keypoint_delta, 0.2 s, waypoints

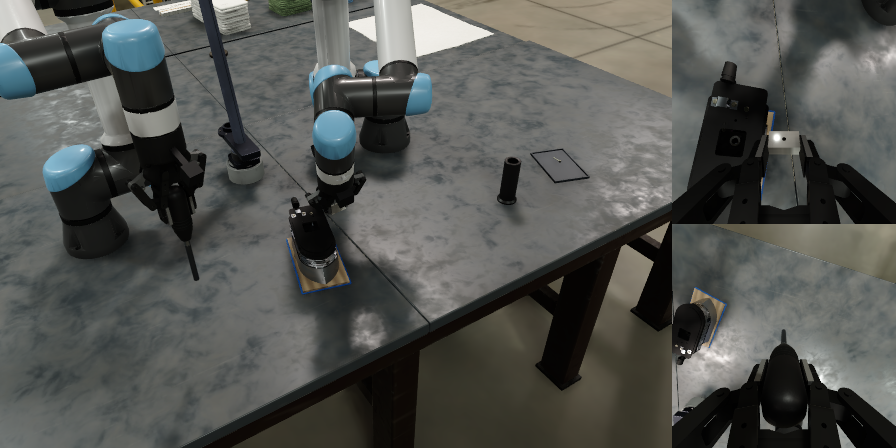R -293 548 760, -1 100 -1, -72 -1 -70, 35. L -38 742 1016, -3 89 46, 91 -16 38, 34. Camera 865, -3 62 78, 100 5 0

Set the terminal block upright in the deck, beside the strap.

R500499500475500475525501525 L490504462469472537484465550
